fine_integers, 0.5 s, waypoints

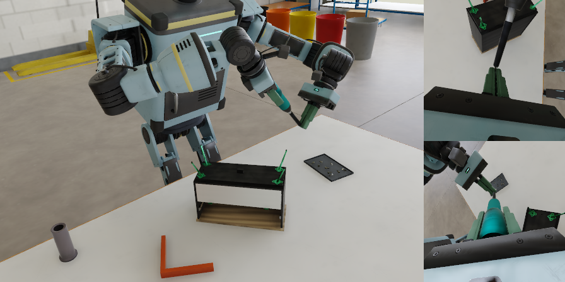R 500 -17 347, 0 63 -78, 84 -42 -35, 36. L 501 104 218, -1 -64 -77, -100 1 0, 2. Base. Camera 1143 -685 716, -72 50 -48, 60 80 -7
50039,-1741,34690,-22044,-11949,-4218,3646,50080,10392,21809,18109,-18288,6458,170,0,0,0

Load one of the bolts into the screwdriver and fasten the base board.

50073,-1843,34371,-18350,-18102,-6509,0,50070,10273,21945,18069,-18258,6512,0,-1,0,0
